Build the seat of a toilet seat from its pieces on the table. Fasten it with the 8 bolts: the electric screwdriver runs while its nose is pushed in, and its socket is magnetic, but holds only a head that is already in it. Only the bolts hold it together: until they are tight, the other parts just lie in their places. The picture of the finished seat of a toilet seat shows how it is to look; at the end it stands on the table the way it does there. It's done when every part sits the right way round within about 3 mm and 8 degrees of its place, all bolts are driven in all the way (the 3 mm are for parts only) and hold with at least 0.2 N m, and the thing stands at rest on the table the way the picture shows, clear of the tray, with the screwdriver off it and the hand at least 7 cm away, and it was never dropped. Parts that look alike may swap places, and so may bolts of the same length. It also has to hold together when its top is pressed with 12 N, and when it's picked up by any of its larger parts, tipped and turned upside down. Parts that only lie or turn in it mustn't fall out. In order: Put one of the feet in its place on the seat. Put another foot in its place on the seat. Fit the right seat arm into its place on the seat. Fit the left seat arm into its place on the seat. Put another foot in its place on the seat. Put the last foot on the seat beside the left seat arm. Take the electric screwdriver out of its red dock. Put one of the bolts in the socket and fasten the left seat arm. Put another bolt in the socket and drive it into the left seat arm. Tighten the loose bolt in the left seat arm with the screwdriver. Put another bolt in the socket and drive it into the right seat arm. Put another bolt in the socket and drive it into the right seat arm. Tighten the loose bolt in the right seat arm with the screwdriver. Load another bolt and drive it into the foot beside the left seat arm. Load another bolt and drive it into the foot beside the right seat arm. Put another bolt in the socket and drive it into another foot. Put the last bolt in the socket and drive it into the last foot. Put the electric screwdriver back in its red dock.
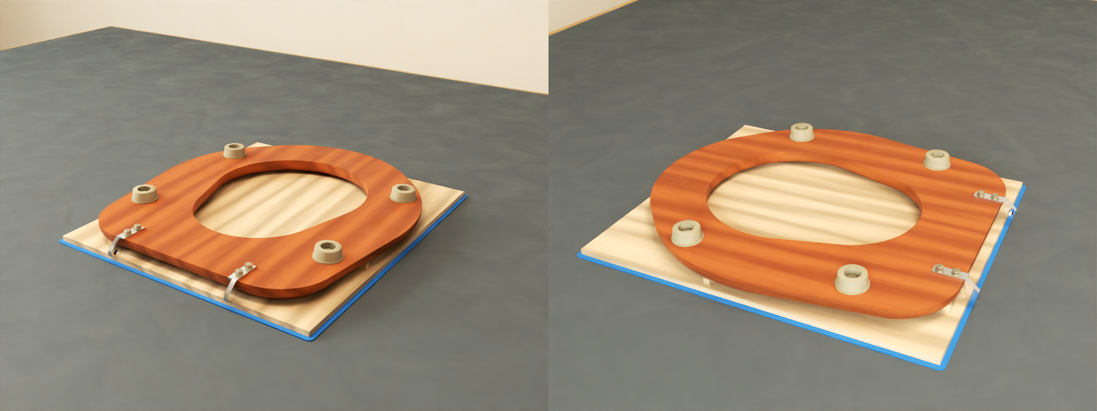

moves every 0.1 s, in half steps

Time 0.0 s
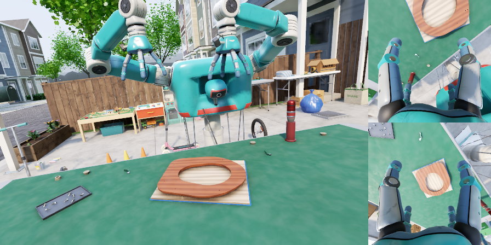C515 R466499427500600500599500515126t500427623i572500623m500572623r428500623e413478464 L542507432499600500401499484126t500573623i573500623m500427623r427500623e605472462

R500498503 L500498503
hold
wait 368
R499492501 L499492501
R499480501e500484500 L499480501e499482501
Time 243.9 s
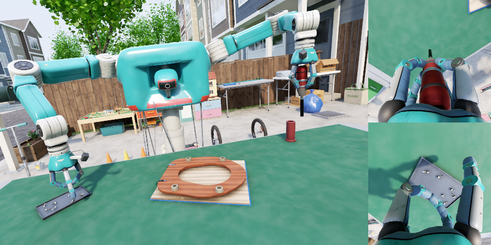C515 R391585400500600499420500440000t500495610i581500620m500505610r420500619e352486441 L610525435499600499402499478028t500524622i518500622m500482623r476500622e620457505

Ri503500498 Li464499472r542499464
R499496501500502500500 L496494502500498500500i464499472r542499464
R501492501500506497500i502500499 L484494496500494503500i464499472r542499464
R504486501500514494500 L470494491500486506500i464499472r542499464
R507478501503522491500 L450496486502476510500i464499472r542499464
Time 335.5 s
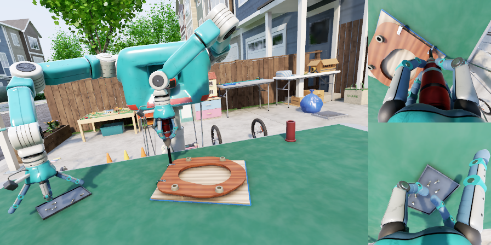C515 R383585385502600501442500581009t500489611i594500611m500511611r404500609e356488437 L478559430497600501408497539028t500523622i517500622m500482622r476500622e537463435

L501506501i465504473m501536472r541504467
Li465504473m501536472r541504467
Li465504473m501536472r541504467
Li465504473m501536472r541504467
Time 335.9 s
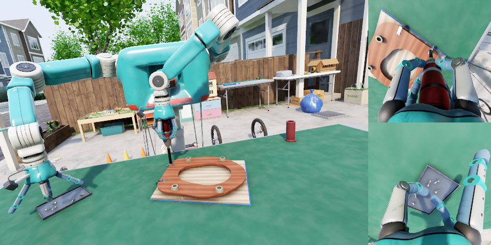C515 R383586385502600501442500581009t500489611i594500611m500511611r404500609e356488437 L478559430497600501408497539028t500523622i517500622m500482622r476500622e537463435

L502504504i465504473m501536472r541504467
Li465504473m501536472r541504467
L500504503i465504473m501536472r541504467
Li465504473m501536472r541504467
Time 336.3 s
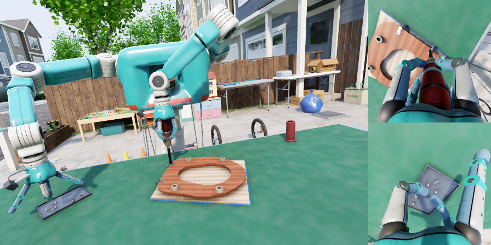C515 R383585385502600501442500581009t500489611i594500611m500511611r404500609e356488437 L477559430497600501408497539028t500523622i517500622m500482622r476500622e537463435

L501504501i465505473m501536472r541504467
Li465505473m501536472r541504467
Li465505473m501536472r541504467
Li465505473m501536472r541504467
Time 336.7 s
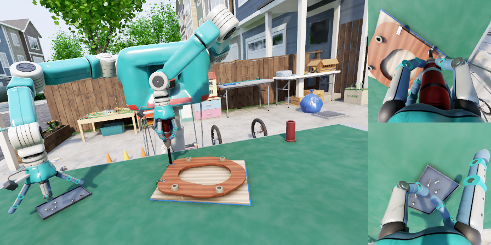C515 R383585385502600501442500581009t500489611i594500611m500511611r404500609e356488437 L478559430497600501408497539028t500523622i517500622m500482622r476500622e537464435

Li465505473m501536472r541504467
Li465505473m501536472r541504467
Li465505473m501536472r541504467
Li465505473m501536472r541504467
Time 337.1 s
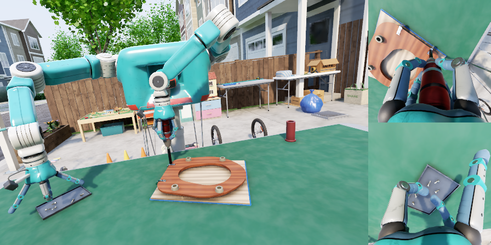C515 R383585385502600501442500581009t500489611i594500611m500511611r404500609e356488437 L478559430497600501408497539028t500523622i517500622m500482622r476500622e537464435

Li465505473m501536472r541504467
Li465505473m501536472r541504467
L503500503i465505473m501536472r541504467
L503494503i465505473m501536472r541504467
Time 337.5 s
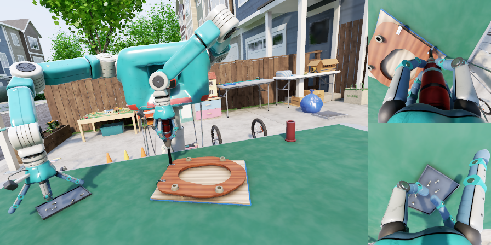C515 R383585385502600501442500581009t500489611i594500611m500511611r404500609e356488437 L478559430497600501408497539028t500523622i517500622m500482622r476500622e537464435

L501490501i465505473m501536472r541504467
L500486503i465505473m501536472r541504467
L499480501i465505473m501536472r541504467
L499478501i465505473m501536472r541504467
